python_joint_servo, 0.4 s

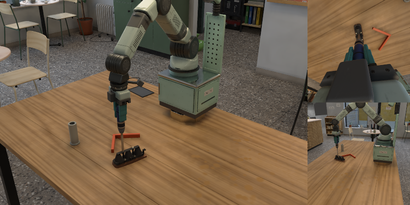R joints -11 40 0 91 -1 48 25, 529 67 231, 2 -1 -100, -24 -97 0, 31. Camera 1294 986 883, -65 -62 -45, -69 73 -1
arm.servo_j([-0.190, 0.697, -0.007, 1.583, -0.010, 0.840, 0.429])
arm.gripper.move(0.031)

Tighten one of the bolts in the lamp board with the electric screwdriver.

arm.servo_j([-0.192, 0.698, -0.008, 1.588, -0.012, 0.830, 0.431])
arm.gripper.move(0.000)
